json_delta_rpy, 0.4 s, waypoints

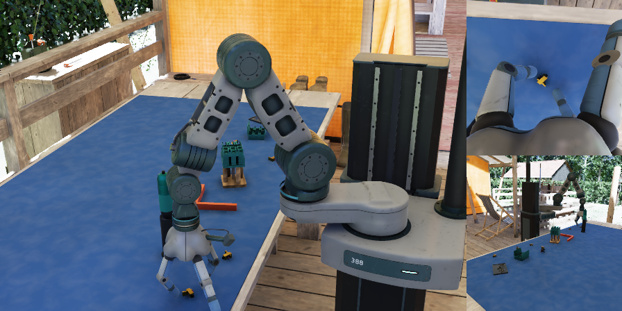R 275 -376 34, 0 0 -100, 80 -60 0, 51, tips 0 -32 158, 124 0 138, 0 38 158, -124 0 138. Base. Camera 1221 155 823, -84 -37 -40, -39 92 -3

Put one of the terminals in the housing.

{"arm": {"grip": 0.13, "thumb": {"thumb_x": 0.0, "thumb_y": 13.8, "thumb_z": -0.9}, "index": {"index_x": 0.3, "index_y": 0.0, "index_z": 0.5}, "middle": {"middle_x": 0.0, "middle_y": -18.0, "middle_z": -1.4}, "ring": {"ring_x": -0.3, "ring_y": 0.0, "ring_z": 0.2}}}
